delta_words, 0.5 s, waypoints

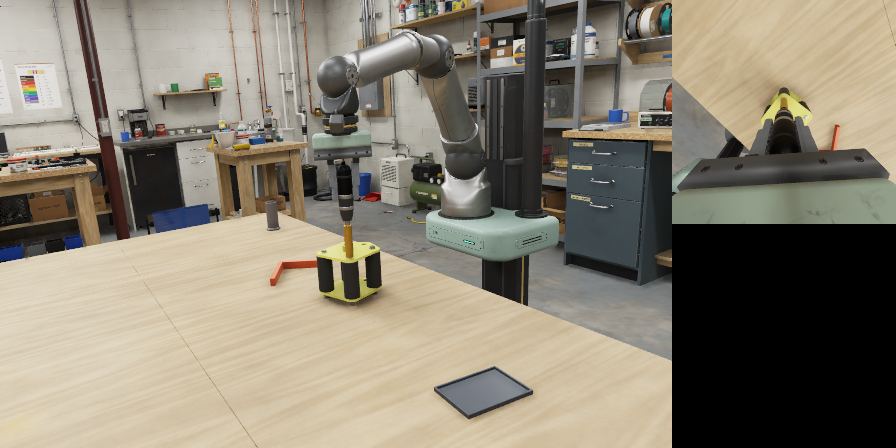R 5 188 984, 0 100 1, -100 0 -1, 30. Base. Camera 426, -2 24 97, 100 7 0

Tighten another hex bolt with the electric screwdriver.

R down 7 near 1 tipnear 1 close 29 B500500500
